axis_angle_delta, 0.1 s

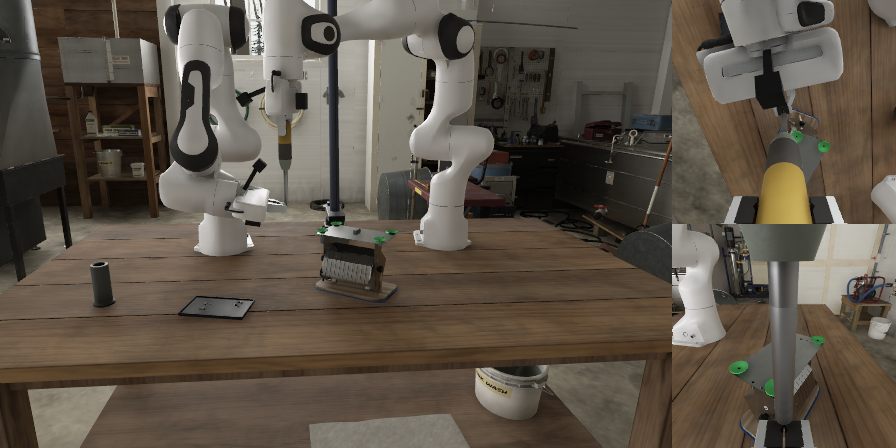R 397 -165 215, 0 99 -17, 100 0 0, 1. L 397 -155 401, 0 0 -100, -98 21 0, 32. Camera 1491 -138 473, -96 9 -27, 9 100 1

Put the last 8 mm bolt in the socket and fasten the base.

right position: 0.0 0.1 0.0; gripper: 1.6
left position: 0.0 0.0 0.1; rotation: -0.68 -0.74 -0.01 0.4; gripper: 0.1
